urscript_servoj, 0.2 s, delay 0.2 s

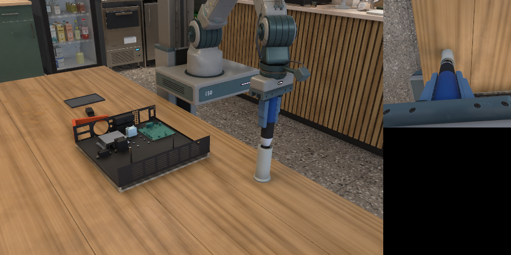R joints 12 42 -17 80 13 59 -33, 612 -229 936, 1 0 -100, 4 -100 0, 32. Torso joints 501. Base. Camera 1146 -868 1304, -72 54 -43, 59 81 0
servoj([0.2118, 0.7395, -0.2905, 1.4025, 0.2282, 1.0329, -0.5843])
rq_move(180)
set_torso([0.501])
set_base([0.000, 0.000, 0.0000])

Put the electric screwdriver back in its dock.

servoj([0.2145, 0.7515, -0.2879, 1.4184, 0.2292, 1.0055, -0.5884])
rq_move(255)
set_base([0.000, 0.000, 0.0003])
